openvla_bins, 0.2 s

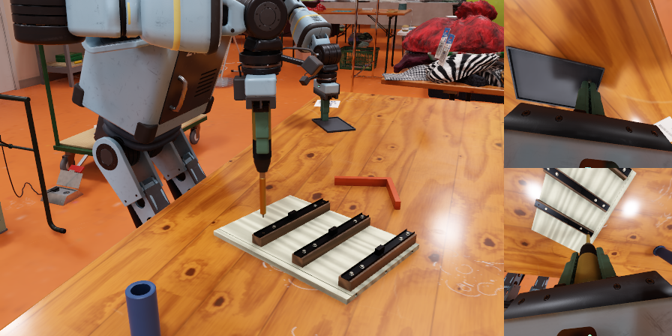R 19 -44 835, 3 93 37, -4 37 -93, 32. L 247 -174 1660, 2 93 37, -23 -35 91, 2. Base. Camera 471, -2 -93 -37

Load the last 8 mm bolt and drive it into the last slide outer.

128 133 130 128 128 128 0 128 128 128 128 128 128 0 128 128 128
